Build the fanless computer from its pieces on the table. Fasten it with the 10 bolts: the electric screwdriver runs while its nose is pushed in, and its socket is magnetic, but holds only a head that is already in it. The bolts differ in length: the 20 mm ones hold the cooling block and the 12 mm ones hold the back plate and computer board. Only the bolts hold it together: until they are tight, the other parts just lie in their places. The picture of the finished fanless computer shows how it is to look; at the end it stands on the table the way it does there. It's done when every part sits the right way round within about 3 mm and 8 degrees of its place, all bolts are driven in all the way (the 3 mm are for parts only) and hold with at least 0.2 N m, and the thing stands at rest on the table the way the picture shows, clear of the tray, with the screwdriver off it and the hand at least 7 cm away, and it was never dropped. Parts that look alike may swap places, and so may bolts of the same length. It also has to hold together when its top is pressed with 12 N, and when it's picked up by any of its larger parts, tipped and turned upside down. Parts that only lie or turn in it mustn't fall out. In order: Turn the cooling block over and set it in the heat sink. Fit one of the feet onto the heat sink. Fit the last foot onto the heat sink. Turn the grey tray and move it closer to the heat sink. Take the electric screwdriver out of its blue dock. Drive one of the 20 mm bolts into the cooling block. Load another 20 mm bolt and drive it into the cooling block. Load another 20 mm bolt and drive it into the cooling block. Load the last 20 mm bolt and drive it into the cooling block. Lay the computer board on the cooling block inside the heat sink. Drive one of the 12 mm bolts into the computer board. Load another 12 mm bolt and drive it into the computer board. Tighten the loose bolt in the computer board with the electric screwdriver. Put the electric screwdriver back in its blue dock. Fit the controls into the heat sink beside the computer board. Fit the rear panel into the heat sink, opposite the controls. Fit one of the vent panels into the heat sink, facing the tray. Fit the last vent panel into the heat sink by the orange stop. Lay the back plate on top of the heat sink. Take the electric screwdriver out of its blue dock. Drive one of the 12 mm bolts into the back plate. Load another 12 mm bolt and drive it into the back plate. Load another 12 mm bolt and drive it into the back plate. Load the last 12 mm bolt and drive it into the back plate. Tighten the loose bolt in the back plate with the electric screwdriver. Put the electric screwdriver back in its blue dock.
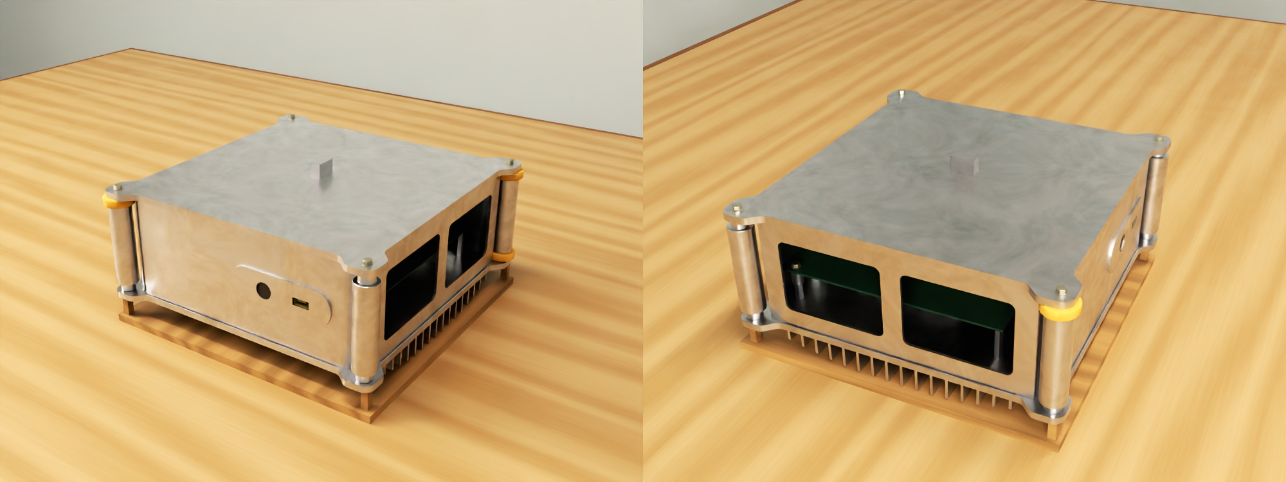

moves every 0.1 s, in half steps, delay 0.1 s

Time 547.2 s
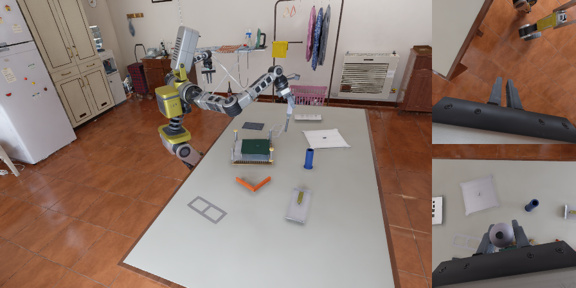C531 R596643567546588492488497401035e511625544 L475654740500600500400500498011e415625771

R545494405499528492500
R545494405499528490500
R544498408497528490500
R542496414497526490500
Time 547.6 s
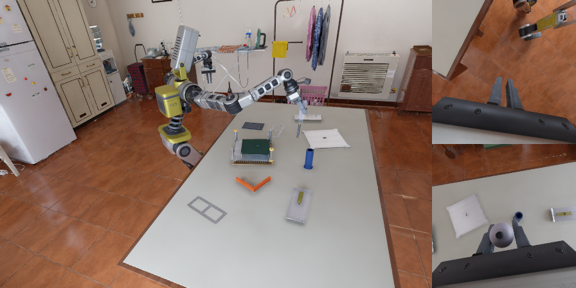C531 R606643546548586481467498406035e513622546 L475654740500600500400500498011e415624771

R534494433499520492500
R522492456499514494500
R514492477
R505494491498502498500
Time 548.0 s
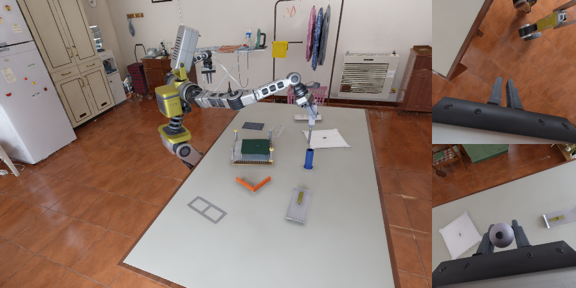C531 R613642530549583473452499412035e518620551 L475654740500600500400500498011e415624771

R502496500
R500496502500500498500
hold
hold
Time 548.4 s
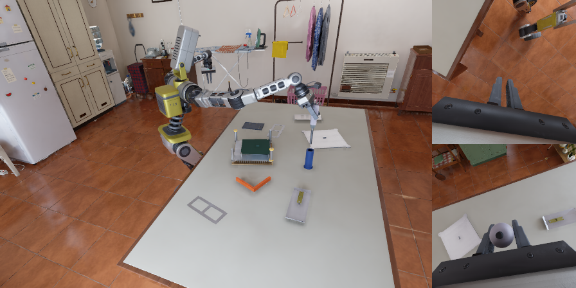C531 R614642529549582472451499413035e518619552 L475654740500600500400500498011e415624771

hold
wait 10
R500508498
R500528496
R499546494
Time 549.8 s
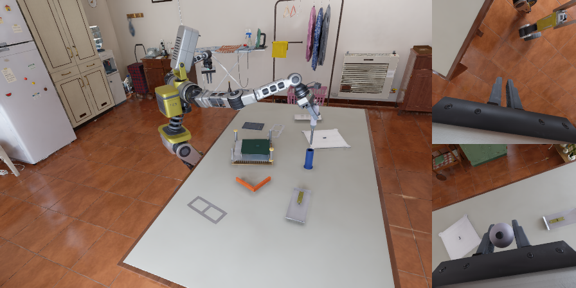C531 R614643529550582472451500413035e518619552 L475654740500600500400500498011e415624771

R500554498
R498556500
R498556502
R498554502
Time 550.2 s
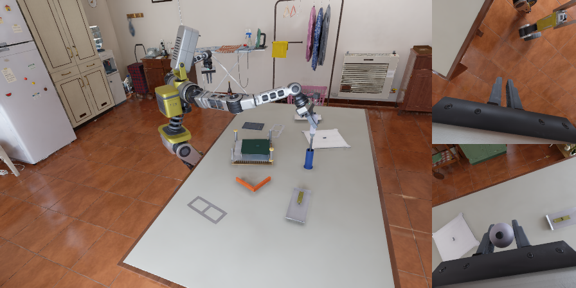C531 R614655528550582472451499413035e516624549 L475654740500600500400500498011e415624771

R498550500
R500544500
R502538500
R500534500
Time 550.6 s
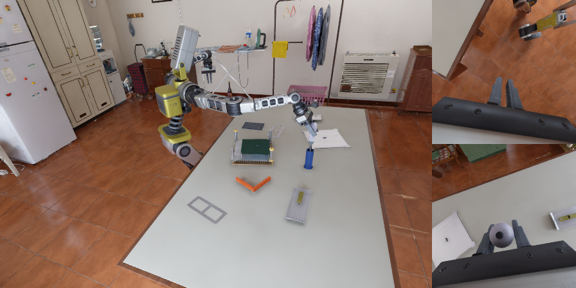C531 R614666529550582472451500413035e515627547 L475654740500600500400500498011e415624771

R500532498
R498530498
R498526498
R498520498
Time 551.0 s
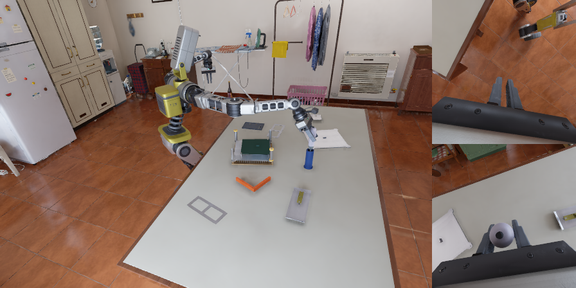C531 R614674528550582472451500413035e515628547 L475654740500600500400500498011e415624771

R500514500
R498510502
R498510502
R500508500
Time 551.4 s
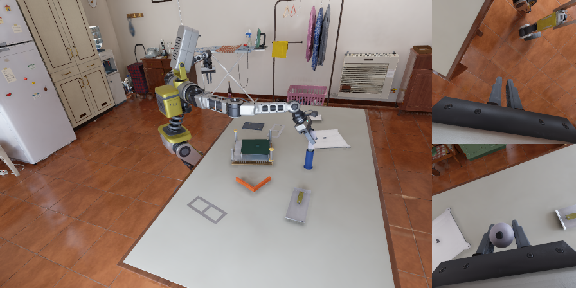C531 R614677528550582472451500413035e515629547 L475654740500600500400500498011e415624771

hold
hold
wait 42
R502500500500500498521
hold
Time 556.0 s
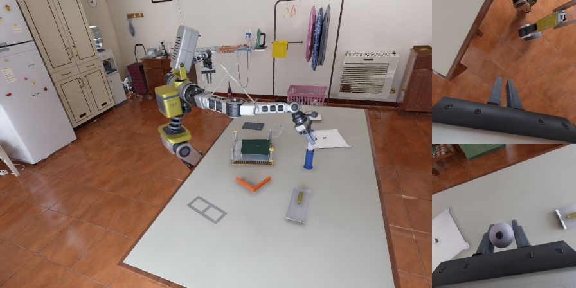C531 R614678528549582472451499413035e515629547 L474654740500600500400500498011e415624771

hold
hold
hold
hold
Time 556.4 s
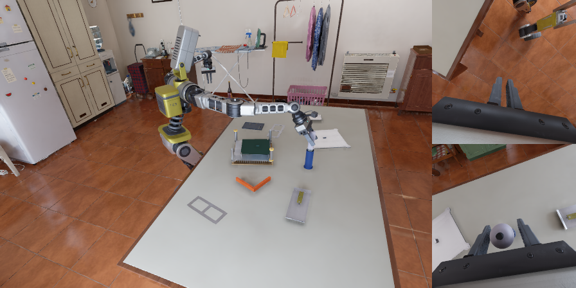C531 R614678528550582472451500413056e515629547 L474654740500600500400500498011e415624771

hold
R498494500
R498488500
R500476500
R500464500
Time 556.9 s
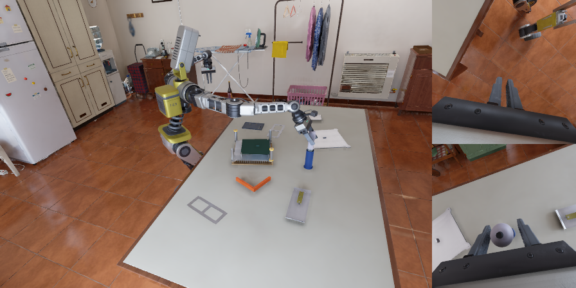C531 R614676528550582472451500413056e514629547 L474654740500600500400500498011e415624771

R500450500
R500436500
R500428502
R500426504
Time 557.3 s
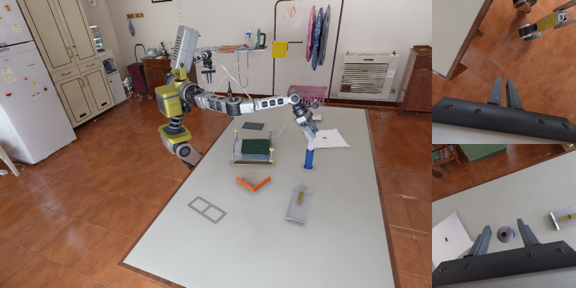C531 R614664528550582472451500413056e515627547 L474654740500600500400500498011e415624771

R488438519500500502500
R468456547502500504500
R452476569503500506500
R443492580503500506500
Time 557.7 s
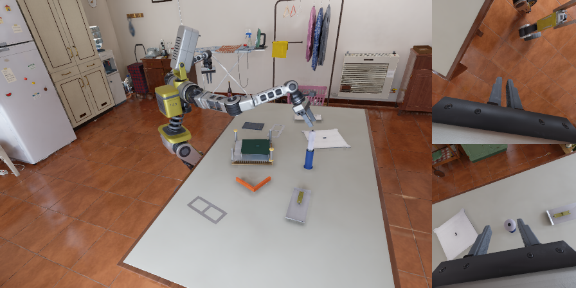C531 R609652535549583473452500412056e514625547 L474654740500600500400500498011e415624771

R440502586503500506500
R440506590505500506500
R440506590505500508500
R440506586505500508500
